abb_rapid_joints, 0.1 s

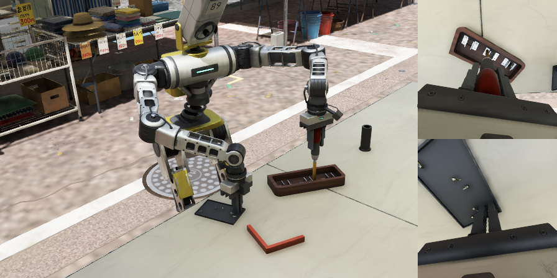R joints 74 23 -95 69 -100 75 -148, 519 -123 15, 0 0 -100, -30 96 0, 6. L joints 96 34 -99 77 -84 85 41, 535 197 173, 1 0 -100, -2 -100 0, 35. Torso joints 386. Base. Camera 1668 -807 930, -80 41 -43, 48 87 -6
T_ROB_R: MoveAbsJ [74.2,22.7,-94.5,69.4,-100.2,75.2,-148.2], vmax, fine, tool0;
T_ROB_R: g_MoveTo 6.1;
T_ROB_L: MoveAbsJ [95.9,34.4,-99.2,76.8,-84.2,85.3,40.8], vmax, fine, tool0;
T_ROB_L: g_MoveTo 34.5;
Set_torso [385.6];
Set_base [0.0,0.0,0.0];

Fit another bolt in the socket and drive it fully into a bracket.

T_ROB_R: MoveAbsJ [74.2,23.4,-94.6,70.6,-100.4,75.2,-147.7], vmax, fine, tool0;
T_ROB_R: g_MoveTo 3.7;
T_ROB_L: MoveAbsJ [96.0,34.4,-99.2,76.8,-84.1,85.4,40.8], vmax, fine, tool0;
T_ROB_L: g_MoveTo 24.6;
